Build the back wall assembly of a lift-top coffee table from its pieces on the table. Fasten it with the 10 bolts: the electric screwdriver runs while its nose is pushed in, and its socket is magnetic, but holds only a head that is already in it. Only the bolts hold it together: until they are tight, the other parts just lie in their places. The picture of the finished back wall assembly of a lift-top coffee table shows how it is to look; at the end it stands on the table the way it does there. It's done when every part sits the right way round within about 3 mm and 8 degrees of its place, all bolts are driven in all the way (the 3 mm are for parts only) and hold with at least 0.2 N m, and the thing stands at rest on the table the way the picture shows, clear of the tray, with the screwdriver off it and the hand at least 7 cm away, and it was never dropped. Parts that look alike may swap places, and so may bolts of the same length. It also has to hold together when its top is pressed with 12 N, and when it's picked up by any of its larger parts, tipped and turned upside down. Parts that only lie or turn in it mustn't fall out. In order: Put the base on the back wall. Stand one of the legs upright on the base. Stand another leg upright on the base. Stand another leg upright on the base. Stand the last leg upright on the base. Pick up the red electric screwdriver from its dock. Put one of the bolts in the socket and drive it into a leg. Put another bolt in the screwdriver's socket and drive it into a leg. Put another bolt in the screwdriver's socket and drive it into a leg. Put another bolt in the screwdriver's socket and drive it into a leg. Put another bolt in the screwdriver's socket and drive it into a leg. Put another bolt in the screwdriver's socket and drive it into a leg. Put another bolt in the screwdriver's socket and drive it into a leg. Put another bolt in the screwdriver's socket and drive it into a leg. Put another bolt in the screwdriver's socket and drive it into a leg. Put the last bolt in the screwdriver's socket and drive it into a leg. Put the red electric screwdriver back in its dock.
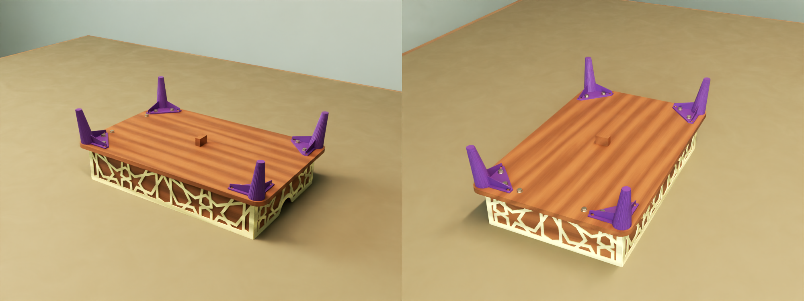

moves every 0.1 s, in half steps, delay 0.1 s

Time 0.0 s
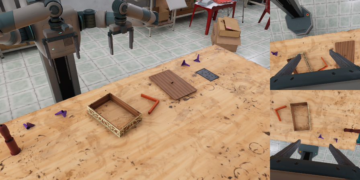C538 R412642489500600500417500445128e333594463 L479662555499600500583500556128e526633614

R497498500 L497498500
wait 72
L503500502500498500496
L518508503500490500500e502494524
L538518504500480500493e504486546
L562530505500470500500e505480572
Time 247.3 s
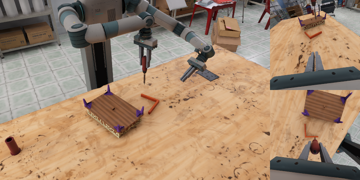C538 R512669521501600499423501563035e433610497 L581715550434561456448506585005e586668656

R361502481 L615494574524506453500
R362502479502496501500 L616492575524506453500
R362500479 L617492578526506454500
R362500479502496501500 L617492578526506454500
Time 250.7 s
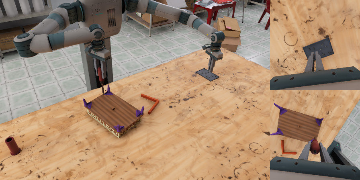C538 R451680512500600500419500559035e369620491 L639721588503600501464500593006e595646662

hold
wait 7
R498498503
R498502503
R498506503
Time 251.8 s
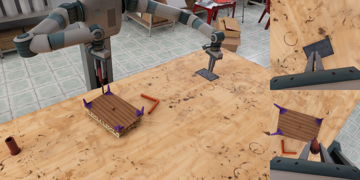C538 R451680512500600500419500559035e369620491 L639721588503600501464500593006e595646662

R498510503
R498510503
R498510503
R496508502
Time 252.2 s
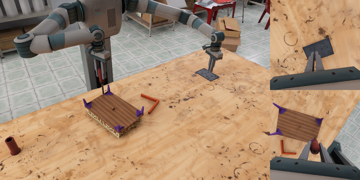C538 R451682512500600500419500559035e369621491 L639721588503600501464500593006e595646662

R497506500
R497504500
R497504500
R497504500
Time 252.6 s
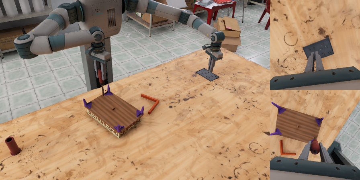C538 R450684512500600500419500559035e368622491 L639721588503600501464500593006e595646662

R497506500
R499506502
R499506502
R499498502
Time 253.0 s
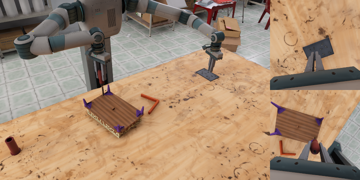C538 R450685512500600500419500559035e368622491 L639721588503600501464500593006e595646662

hold
R497496500
hold
hold
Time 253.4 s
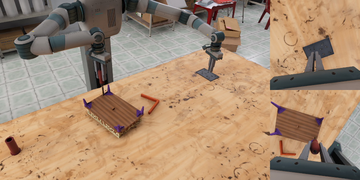C538 R451685512500600500419500559035e368623491 L639721588503600501464500593006e595646662

hold
hold
hold
hold
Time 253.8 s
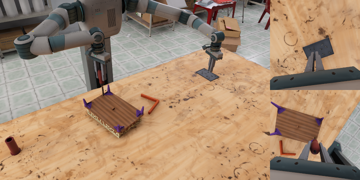C538 R450685512500600500419500559035e368622491 L639721588503600501464500593006e595646662

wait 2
R497498500
R498500499
R498502499
R499502502
R497504500
hold
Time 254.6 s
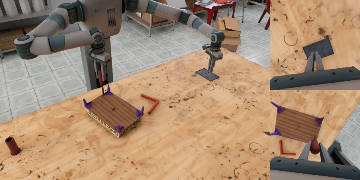C538 R451685512500600500419500559035e368623491 L639721588503600501464500593006e595646662

hold
R497506500
hold
R497506500
hold
R497506500
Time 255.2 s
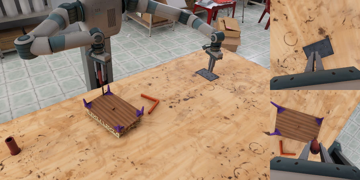C538 R451685512500600500419500559035e368623491 L639721588503600501464500593006e595646662

hold
hold
hold
hold
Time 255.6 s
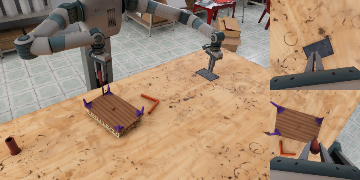C538 R451685512500600500419500559035e368623491 L639721588503600501464500593006e595646662

hold
hold
hold
hold
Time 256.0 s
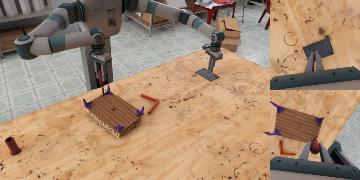C538 R451685512500600500419500559035e368623491 L639721588503600501464500593006e595646662

hold
R497506500
hold
hold
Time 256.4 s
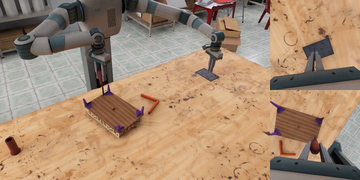C538 R451685512500600500419500559035e368623491 L639721588503600501464500593006e595646662

hold
hold
hold
Re502512501
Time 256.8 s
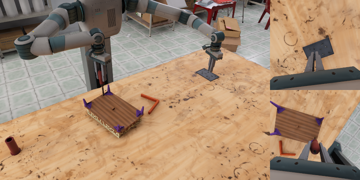C538 R451686512500600500419500559035e368623491 L639721588503600501464500593006e595646662

Le499502494
hold
R497506500
R497506500
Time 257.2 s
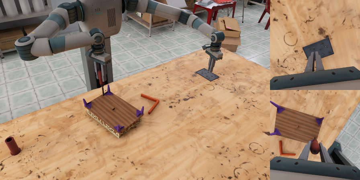C538 R451686512500600500419500559035e368625491 L639721588503600501464500593006e595646662

hold
hold
hold
hold
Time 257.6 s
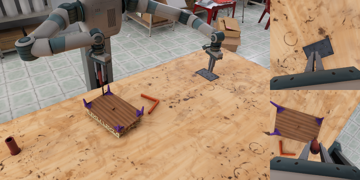C538 R451686512500600500419500559035e368625491 L639721588503600501464500593006e595646662

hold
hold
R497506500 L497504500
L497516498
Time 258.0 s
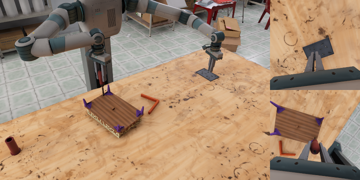C538 R451686512500600500419500559035e368625491 L639721588503600501464500593006e595646662

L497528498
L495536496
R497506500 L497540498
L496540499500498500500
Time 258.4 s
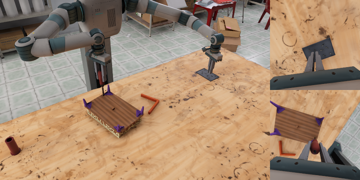C538 R451686512500600501419499559035e368625491 L639725588503600501463500593006e594647661

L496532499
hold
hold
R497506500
